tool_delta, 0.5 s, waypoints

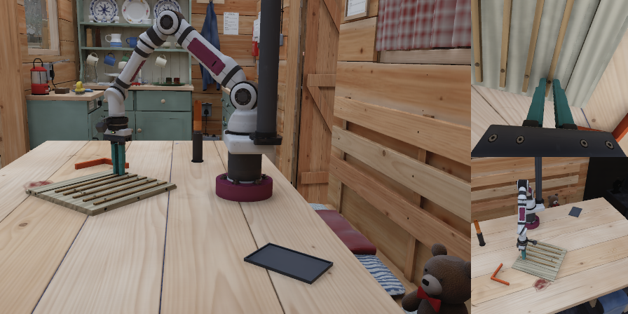R -367 356 1342, 0 100 0, -91 0 42, 13. Camera 1149, 1 22 98, 100 -2 0

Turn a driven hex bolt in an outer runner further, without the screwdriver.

R500499498500500522501
